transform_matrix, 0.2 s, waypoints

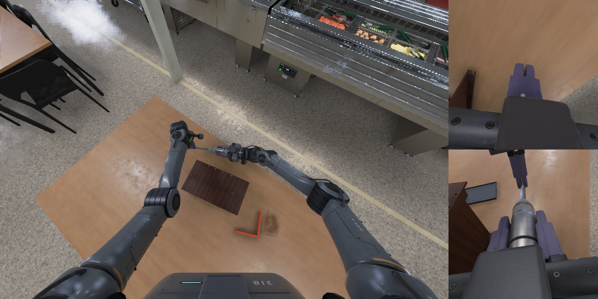R 533 28 139, 25 91 -34, 96 -27 0, 34. L 579 194 90, -3 -12 -99, 97 -26 0, 2. Base. Head 0 68. Camera 217 0 938, 38 0 -93, 0 -100 0
right matrix: 0.088 0.964 0.252 0.533 0.323 -0.267 0.908 0.028 0.942 0.001 -0.335 0.139; gripper: 0.034
left matrix: 0.257 0.966 -0.033 0.579 0.958 -0.259 -0.124 0.194 -0.128 0.000 -0.992 0.090; gripper: 0.002
base: 0.000 0.000 0.000
head: 0.001 1.186

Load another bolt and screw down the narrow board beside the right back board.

right matrix: 0.088 0.964 0.250 0.532 0.322 -0.265 0.909 0.027 0.943 0.000 -0.333 0.140; gripper: 0.000
left matrix: 0.258 0.965 -0.035 0.578 0.956 -0.261 -0.133 0.191 -0.138 0.001 -0.990 0.092; gripper: 0.000
